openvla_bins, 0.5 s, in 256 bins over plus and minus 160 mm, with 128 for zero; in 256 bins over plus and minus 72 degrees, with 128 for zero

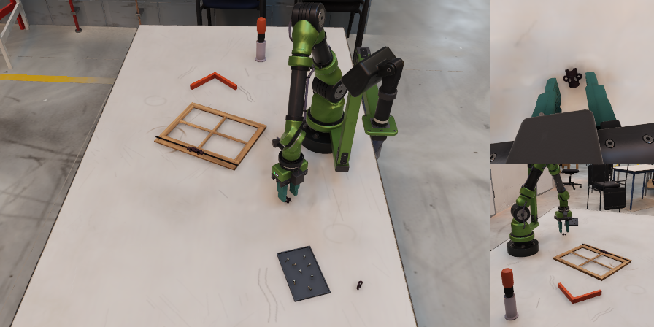R 127 89 1371, 1 72 69, -83 39 -40, 33. Camera 1043, -1 -72 -69

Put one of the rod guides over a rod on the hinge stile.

128 138 137 128 128 128 27
